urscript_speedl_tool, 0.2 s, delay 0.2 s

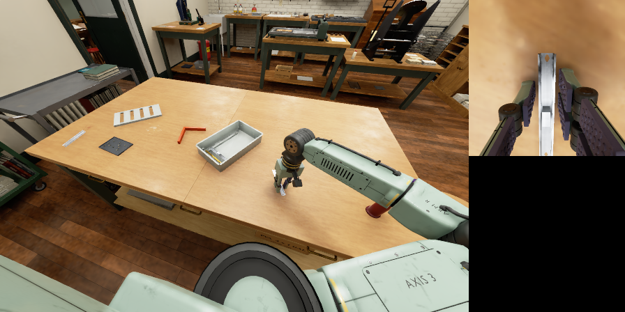R 197 564 355, 0 100 0, -99 0 -14, 23. Base. Head 17 47. Camera 1342, 0 73 68, 100 0 0

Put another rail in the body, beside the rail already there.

speedl(in_tool([0.000, 0.000, 0.000, 0.00, 0.00, 0.00]), a=5)
rq_move(239)
set_base([0.000, 0.000, 0.00])
set_head([0.00, 0.00])
